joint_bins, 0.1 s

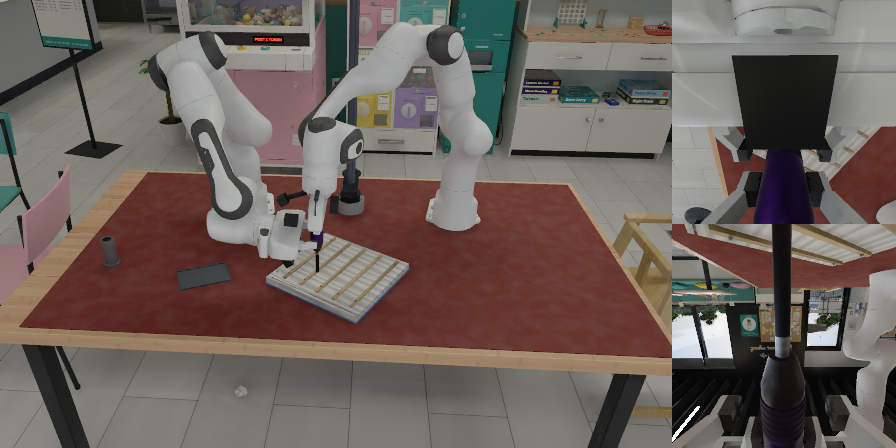R joints -40 30 53 138 87 61 -158, 489 -77 189, 0 100 -8, -100 0 1, 70. L joints 75 18 -32 114 16 49 -56, 490 -66 225, 0 -5 -100, -100 0 0, 35. Camera 1731 67 973, -86 -6 -51, -7 100 0

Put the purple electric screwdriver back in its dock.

129 128 128 128 129 127 128 223 128 128 128 128 128 128 128 81
